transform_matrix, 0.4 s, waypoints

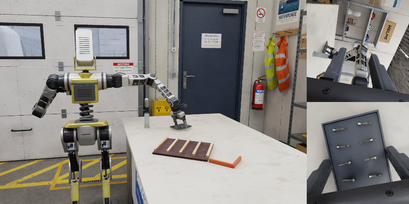R -11 -709 785, 18 -33 -93, -88 -47 0, 96. L 399 72 1044, 0 -100 0, 0 0 100, 40. Base. Camera -1803 -142 1301, 97 -19 -17, -19 -98 0
right matrix: 0.437 -0.881 0.179 -0.011 -0.819 -0.472 -0.327 -0.709 0.373 -0.004 -0.928 0.785; gripper: 0.096
left matrix: 1.000 0.001 -0.003 0.399 -0.003 -0.001 -1.000 0.072 -0.001 1.000 -0.001 1.044; gripper: 0.040
base: 0.000 0.000 0.000

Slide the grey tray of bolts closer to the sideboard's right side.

right matrix: 0.337 -0.931 0.139 -0.122 -0.862 -0.364 -0.353 -0.672 0.379 -0.001 -0.925 0.787; gripper: 0.086
left matrix: 1.000 0.002 -0.003 0.399 -0.003 0.000 -1.000 0.073 -0.002 1.000 0.000 1.044
